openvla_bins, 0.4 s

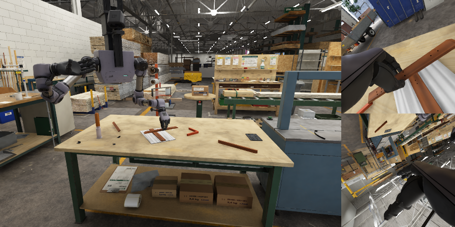R -432 -241 923, 78 -26 -57, 60 6 80, 96, tips 15 -12 123, 26 105 124, 5 106 125, -16 106 122, -40 102 103. L -62 124 1571, 0 97 26, -41 -24 88, 20, tips 15 -29 124, 22 -64 125, 5 -64 125, -12 -43 56, -28 -40 51. Base. Camera 1384, 0 -97 -26

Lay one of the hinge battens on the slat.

128 128 128 128 128 128 255 128 128 128 128 128 128 128 128 128 128 128 128 128 128 128 124 163 140 126 128 128 13 128 128 128 128 128 128 128 128 128 128 128 128 128 128 128 128 128 128
